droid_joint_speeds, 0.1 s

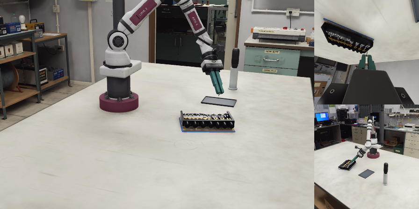R joints -30 38 112 -84 58 -62, 426 48 107, 43 -57 -70, 75 66 -8, 6. Camera 661 -1350 532, -32 89 -33, 94 34 1

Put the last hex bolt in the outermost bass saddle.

[-0.04, 0.71, -0.02, -0.95, 1.20, 0.93, 1.00]
